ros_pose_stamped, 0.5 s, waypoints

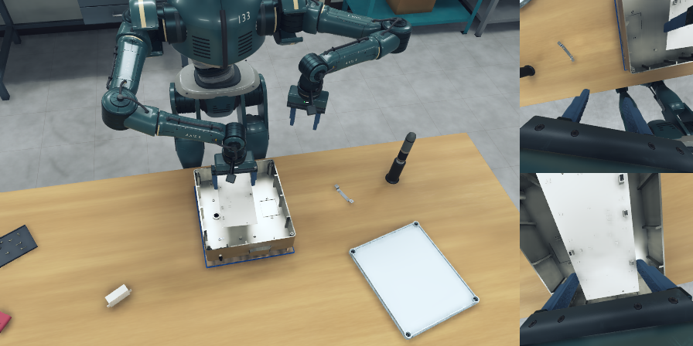R 420 -18 898, 0 0 -100, -5 -100 0, 103. L 324 213 1024, 0 0 -100, -42 -91 -1, 60. Base. Camera 1215 -150 1978, -60 16 -79, 20 98 4
right_pose: {position: {x: 0.4198, y: -0.0175, z: 0.8979}, orientation: {x: 1.000, y: -0.024, z: 0.000, w: 0.001}}
right_gripper: {position: 0.1028}
left_pose: {position: {x: 0.3236, y: 0.2130, z: 1.0238}, orientation: {x: -0.976, y: 0.217, z: -0.001, w: 0.003}}
left_gripper: {position: 0.0596}
base: {forward: 0.0000, left: 0.0000, turn_left: 0.000}

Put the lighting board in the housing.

right_pose: {position: {x: 0.4175, y: -0.0004, z: 0.8306}, orientation: {x: 1.000, y: 0.004, z: -0.001, w: -0.001}}
right_gripper: {position: 0.0930}
left_pose: {position: {x: 0.3237, y: 0.2130, z: 1.0239}, orientation: {x: -0.976, y: 0.217, z: -0.001, w: 0.002}}
